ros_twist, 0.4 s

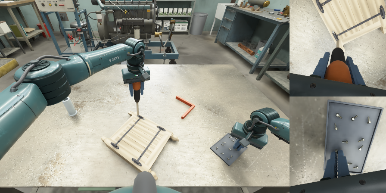R 421 -423 15, 1 0 -100, 60 80 0, 4. L 595 37 194, -1 0 -100, -26 97 0, 37. Base. Head 0 41. Camera 114 0 588, 75 0 -66, 0 -100 0

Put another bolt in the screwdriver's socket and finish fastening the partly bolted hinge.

right_twist: {linear: {x: -0.002, y: 0.002, z: 0.000}, angular: {x: 0.00, y: 0.02, z: 0.00}}
right_gripper: {position: 0.000}
left_twist: {linear: {x: 0.000, y: 0.005, z: 0.000}, angular: {x: 0.00, y: 0.00, z: 0.00}}
left_gripper: {position: 0.027}
cmd_vel: {linear: {x: 0.000, y: 0.000}, angular: {z: 0.000}}
head: {pan: 0.00, tilt: 0.00}
